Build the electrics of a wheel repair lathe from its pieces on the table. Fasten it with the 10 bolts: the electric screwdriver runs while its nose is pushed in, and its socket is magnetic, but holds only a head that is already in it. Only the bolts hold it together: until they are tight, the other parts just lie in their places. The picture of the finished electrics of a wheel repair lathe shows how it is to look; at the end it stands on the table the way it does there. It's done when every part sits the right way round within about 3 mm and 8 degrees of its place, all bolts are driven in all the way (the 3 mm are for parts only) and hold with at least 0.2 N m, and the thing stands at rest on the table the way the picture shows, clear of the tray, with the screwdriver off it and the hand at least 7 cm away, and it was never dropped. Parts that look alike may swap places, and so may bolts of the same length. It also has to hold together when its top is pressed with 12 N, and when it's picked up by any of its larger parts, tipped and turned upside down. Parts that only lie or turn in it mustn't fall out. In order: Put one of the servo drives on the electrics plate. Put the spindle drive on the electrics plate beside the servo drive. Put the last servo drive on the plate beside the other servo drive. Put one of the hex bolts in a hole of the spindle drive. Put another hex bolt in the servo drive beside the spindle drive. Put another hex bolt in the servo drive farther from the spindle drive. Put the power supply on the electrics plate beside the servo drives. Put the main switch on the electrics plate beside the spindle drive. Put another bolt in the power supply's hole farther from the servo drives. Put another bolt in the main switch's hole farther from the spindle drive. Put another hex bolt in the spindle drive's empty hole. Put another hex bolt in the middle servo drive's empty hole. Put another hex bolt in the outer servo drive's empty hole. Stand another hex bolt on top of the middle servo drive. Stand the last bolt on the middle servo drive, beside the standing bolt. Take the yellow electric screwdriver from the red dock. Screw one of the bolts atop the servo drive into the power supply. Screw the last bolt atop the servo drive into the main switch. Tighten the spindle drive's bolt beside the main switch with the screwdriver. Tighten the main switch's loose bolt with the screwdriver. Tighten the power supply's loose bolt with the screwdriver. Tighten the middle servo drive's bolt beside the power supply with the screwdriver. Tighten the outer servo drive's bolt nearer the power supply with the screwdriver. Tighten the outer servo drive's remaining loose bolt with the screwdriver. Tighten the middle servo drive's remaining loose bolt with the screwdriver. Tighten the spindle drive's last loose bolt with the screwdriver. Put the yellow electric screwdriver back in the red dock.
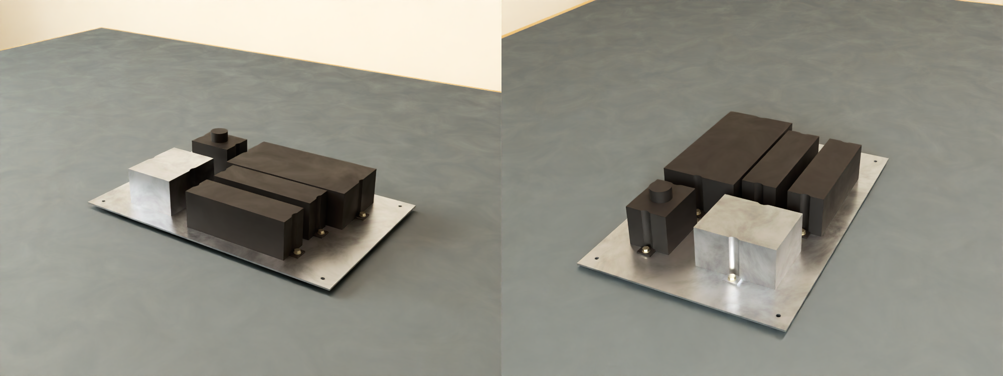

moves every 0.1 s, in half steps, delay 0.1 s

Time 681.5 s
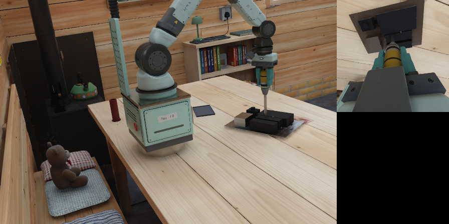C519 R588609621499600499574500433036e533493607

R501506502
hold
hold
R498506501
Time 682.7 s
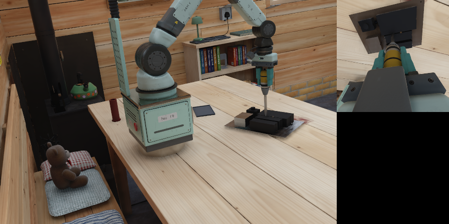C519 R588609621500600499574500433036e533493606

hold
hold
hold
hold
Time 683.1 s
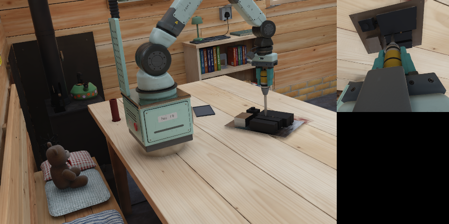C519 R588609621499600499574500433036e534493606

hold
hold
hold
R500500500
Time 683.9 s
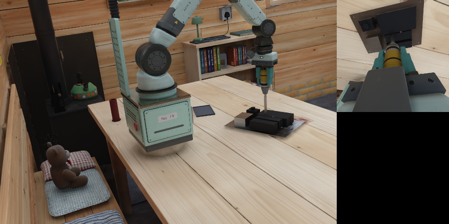C519 R588608621499600499574500433036e533492605

R498478501
R487478502501500502500
R472482503504500503500
R457486503504500504500
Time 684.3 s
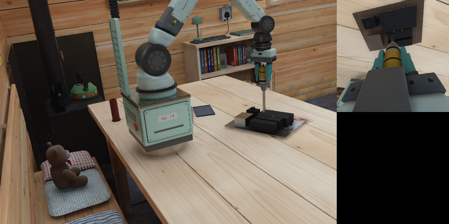C519 R586604621499600500574501433036e531490605

R450492503505500506500
R454500503505500506500
R468506503
R483506502501500502500
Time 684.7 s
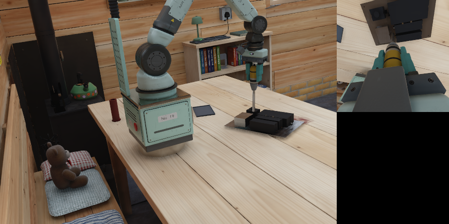C519 R577603622495600503574506433036e526486602

hold
hold
hold
hold
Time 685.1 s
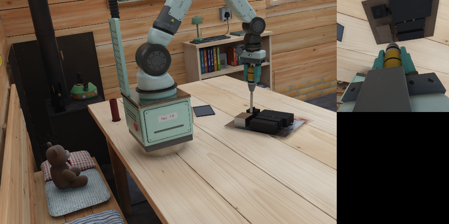C519 R575604622494600504574507433036e526486602

hold
hold
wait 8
R502498499
R513488498
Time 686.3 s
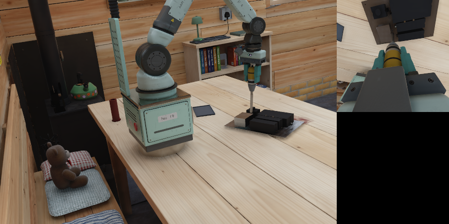C519 R575604622494600504574507433036e526486602

R528478497496500497500
R544474498495500494500
R554476500495498494500
R548484498496500496500
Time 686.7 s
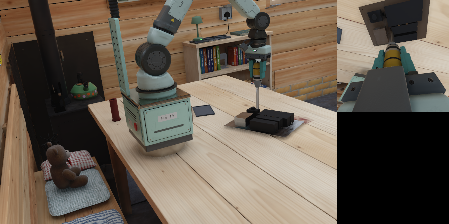C519 R582600622497600501574503433036e526486603

R538494497497500495500
R521500498
R506500499
hold
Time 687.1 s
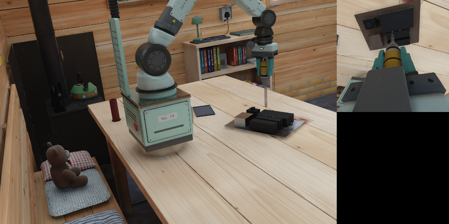C519 R589599621500600499574500433036e529489604

hold
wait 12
R500502500
R496508497
R496514497
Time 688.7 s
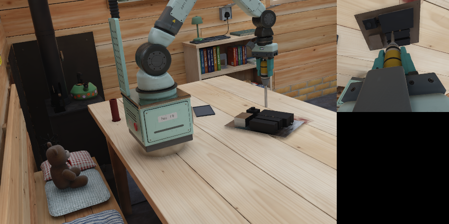C519 R589600621500600499574500433036e529489604

R497520499
R499522498
R499524498
R500522500
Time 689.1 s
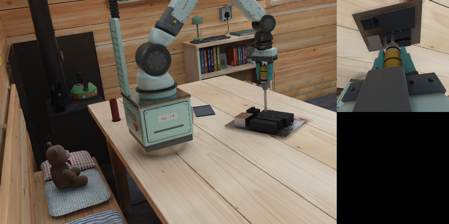C519 R588604621500600499574500433036e531490604

R500516500
R500508500
hold
R500500500
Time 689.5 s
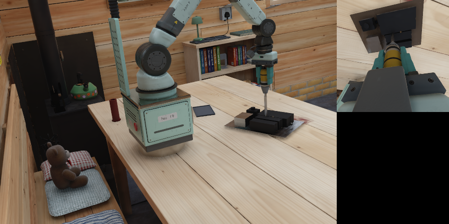C519 R588608621500600499574500433036e533492605

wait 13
R499496498
hold
R500502500
R500506500
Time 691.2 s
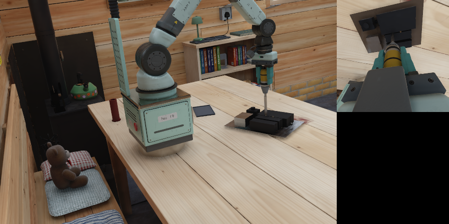C519 R588608620500600499574500433036e533492605

R500506500
R502506499
R500510500
R500510500
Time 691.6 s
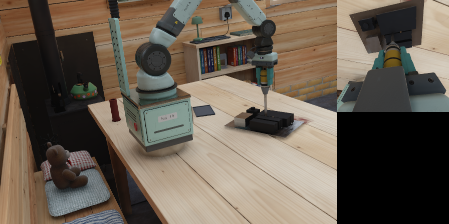C519 R588609620499600499574500433036e533492605

hold
hold
hold
hold
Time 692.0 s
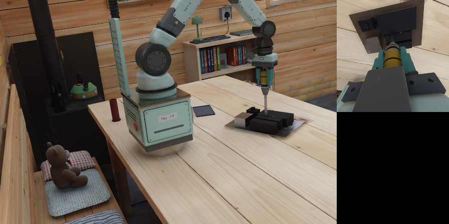C519 R588609620500600499574500433036e534493605

hold
hold
hold
hold
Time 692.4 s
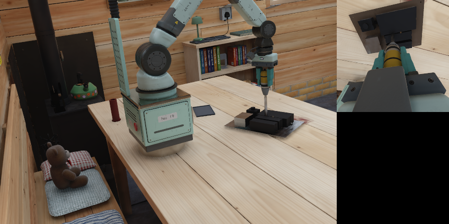C519 R588609620500600499574500433036e534493605

hold
hold
hold
hold
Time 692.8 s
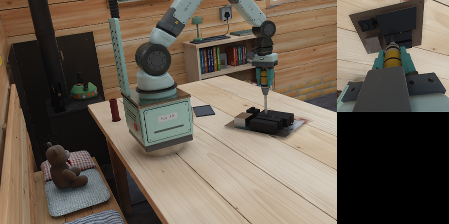C519 R588609620500600499574500433036e534493605

hold
hold
hold
hold
